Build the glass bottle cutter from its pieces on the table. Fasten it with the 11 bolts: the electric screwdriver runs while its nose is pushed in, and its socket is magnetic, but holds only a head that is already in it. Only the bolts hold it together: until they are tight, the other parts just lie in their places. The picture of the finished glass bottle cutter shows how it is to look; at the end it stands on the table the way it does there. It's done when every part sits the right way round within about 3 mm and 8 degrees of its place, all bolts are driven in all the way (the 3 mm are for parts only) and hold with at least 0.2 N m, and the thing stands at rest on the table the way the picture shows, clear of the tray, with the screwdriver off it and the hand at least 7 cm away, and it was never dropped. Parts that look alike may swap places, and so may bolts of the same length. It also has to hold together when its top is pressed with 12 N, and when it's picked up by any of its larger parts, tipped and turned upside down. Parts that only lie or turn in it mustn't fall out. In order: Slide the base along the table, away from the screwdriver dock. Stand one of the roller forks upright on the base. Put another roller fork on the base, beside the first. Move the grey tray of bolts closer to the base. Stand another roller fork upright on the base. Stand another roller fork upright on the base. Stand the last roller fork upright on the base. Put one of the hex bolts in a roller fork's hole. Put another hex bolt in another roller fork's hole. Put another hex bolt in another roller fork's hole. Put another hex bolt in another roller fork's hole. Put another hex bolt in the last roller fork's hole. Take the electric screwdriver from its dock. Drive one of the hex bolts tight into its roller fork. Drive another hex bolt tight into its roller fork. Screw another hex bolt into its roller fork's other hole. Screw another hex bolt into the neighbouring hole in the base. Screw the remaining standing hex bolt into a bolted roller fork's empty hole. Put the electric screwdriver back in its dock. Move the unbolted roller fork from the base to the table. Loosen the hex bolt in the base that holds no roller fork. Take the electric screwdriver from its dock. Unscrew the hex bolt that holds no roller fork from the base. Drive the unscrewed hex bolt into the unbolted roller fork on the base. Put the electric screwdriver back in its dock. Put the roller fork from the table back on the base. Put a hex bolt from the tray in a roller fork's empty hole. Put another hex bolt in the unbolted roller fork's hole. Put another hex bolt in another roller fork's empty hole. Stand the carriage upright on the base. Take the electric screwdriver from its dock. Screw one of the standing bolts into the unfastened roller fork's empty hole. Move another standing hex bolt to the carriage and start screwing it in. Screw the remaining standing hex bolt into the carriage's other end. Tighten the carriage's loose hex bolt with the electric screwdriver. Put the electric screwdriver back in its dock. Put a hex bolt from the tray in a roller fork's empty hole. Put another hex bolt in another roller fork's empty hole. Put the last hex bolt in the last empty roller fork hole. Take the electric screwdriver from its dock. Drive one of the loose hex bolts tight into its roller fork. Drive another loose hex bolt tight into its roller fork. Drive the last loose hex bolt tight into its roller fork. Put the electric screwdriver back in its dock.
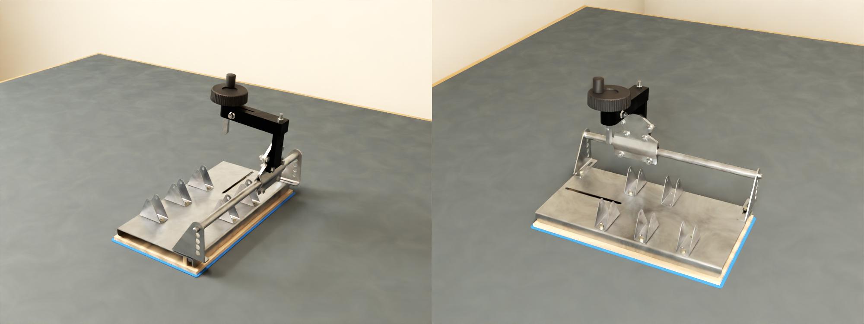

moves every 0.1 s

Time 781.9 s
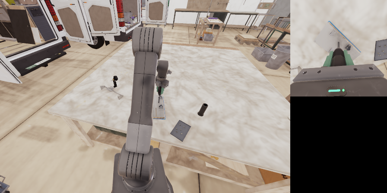C543 R529649420500600500571500429032e502534352

hold
hold
hold
hold
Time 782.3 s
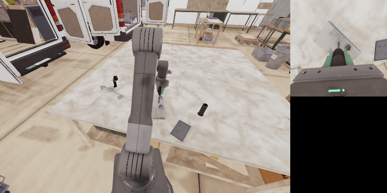C543 R529649420500600500571500429032e502534352

hold
hold
hold
hold
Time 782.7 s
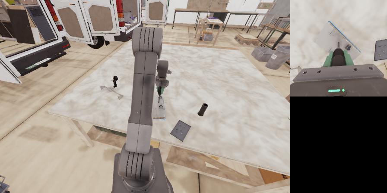C543 R529649420500600500571500429032e502534352

hold
hold
hold
hold
